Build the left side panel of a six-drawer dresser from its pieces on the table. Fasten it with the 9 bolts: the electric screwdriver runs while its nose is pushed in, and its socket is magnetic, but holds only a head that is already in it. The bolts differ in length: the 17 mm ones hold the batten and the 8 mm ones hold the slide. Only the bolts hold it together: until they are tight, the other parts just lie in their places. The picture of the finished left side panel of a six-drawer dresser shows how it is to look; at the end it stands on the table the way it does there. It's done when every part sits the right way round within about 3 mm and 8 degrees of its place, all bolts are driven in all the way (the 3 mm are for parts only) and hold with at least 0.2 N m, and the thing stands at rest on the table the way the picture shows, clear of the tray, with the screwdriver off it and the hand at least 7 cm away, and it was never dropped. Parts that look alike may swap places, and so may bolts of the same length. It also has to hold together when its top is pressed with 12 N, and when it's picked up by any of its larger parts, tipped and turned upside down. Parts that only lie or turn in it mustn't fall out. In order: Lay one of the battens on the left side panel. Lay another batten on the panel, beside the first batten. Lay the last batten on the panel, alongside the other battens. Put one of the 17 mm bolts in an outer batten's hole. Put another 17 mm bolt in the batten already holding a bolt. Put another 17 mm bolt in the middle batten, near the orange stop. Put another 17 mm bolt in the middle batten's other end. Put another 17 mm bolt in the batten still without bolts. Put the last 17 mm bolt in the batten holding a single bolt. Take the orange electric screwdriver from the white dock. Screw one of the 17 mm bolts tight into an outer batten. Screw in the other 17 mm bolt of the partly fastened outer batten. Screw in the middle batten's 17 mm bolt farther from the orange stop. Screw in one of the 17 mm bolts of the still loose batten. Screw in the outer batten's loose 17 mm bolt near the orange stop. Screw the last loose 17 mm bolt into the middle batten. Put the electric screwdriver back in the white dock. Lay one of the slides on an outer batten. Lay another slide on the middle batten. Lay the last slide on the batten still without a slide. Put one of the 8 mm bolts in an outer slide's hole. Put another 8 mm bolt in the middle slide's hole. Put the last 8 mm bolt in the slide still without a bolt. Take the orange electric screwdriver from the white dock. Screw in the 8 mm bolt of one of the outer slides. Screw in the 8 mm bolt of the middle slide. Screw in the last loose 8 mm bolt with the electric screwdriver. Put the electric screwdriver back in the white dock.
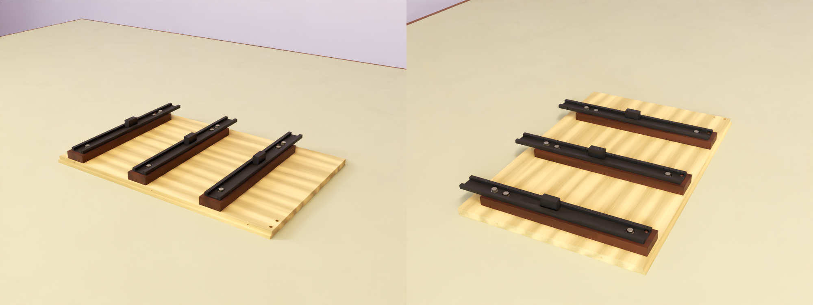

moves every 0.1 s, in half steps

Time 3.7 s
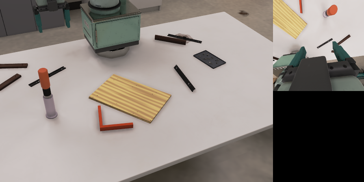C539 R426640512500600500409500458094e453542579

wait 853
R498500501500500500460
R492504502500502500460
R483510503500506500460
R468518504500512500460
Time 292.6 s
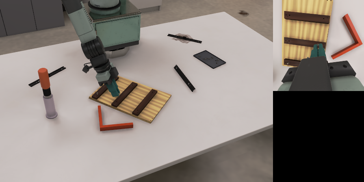C539 R484709499538592491478500403006e434585536

R486518492499508494500
R495514498
R498508501
R500504500
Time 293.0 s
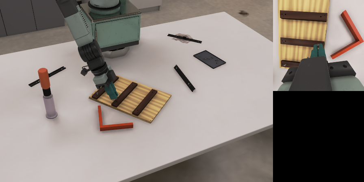C539 R483712498540591490476500403006e430589536

hold
hold
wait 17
R500502500
R500506500
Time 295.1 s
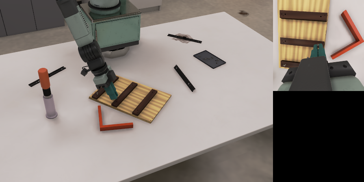C539 R483712498539591490476500403006e430589535

R500508500
R500510500
R500510500
R501508502
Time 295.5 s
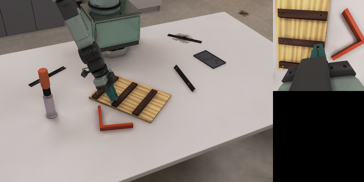C539 R483714498539591490476500403006e430591535

R501506502
hold
R500504500
hold
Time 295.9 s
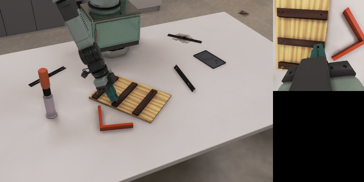C539 R483715498539591490476500403006e430592534

R502502499
R502502499
hold
R500502500
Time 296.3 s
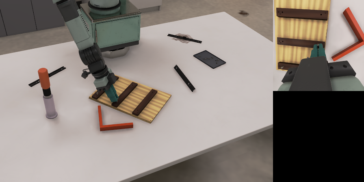C539 R483716498539591490476500403006e431592534

hold
R500502500
hold
R498502501
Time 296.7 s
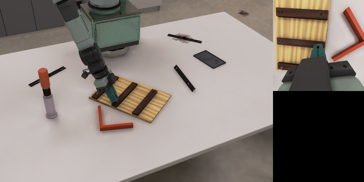C539 R483716498539591490476500403006e431592534

hold
hold
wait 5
R500500500500500500524
hold
